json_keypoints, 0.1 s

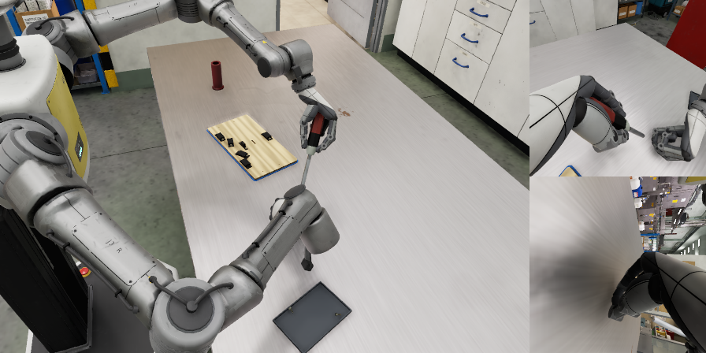R 614 -203 11, 53 53 -67, -70 71 0, 0, tips 19 46 122, 20 56 123, 7 48 70, -11 45 62. L 691 -115 167, -42 -43 -80, -89 36 27, 19, tips 15 -30 134, 26 -66 135, 7 -66 135, -11 -47 60. Base. Camera 327 -848 794, 22 70 -67, 95 -30 0
{"right": {"points": [551.3, -266.4, 91.2, 621.5, -210.3, 11.1, 607.4, -196.1, 11.2], "thumb": [18.8, 45.5, 122.3], "index": [20.0, 55.6, 123.3], "middle": [7.3, 48.2, 69.7], "ring": [-10.6, 45.4, 62.1]}, "left": {"points": [741.4, -63.1, 262.7, 673.8, -107.7, 172.0, 708.8, -121.9, 161.4], "thumb": [15.3, -30.5, 133.8], "index": [25.6, -65.9, 134.6], "middle": [6.9, -65.9, 134.6], "ring": [-11.0, -46.9, 60.2]}, "base": [0.0, 0.0, 0.000]}

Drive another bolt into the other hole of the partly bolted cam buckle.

{"right": {"points": [551.1, -266.4, 91.3, 621.4, -210.3, 11.3, 607.2, -196.0, 11.4], "thumb": [19.8, 50.2, 120.3], "index": [20.7, 51.5, 121.3], "ring": [-10.6, 44.9, 61.9]}, "left": {"points": [741.3, -63.0, 263.5, 680.5, -110.3, 170.7, 702.1, -119.0, 164.2], "thumb": [9.3, -61.0, 122.0], "index": [23.3, -50.9, 128.7], "middle": [6.8, -54.8, 129.7], "ring": [-11.0, -47.0, 60.2]}}
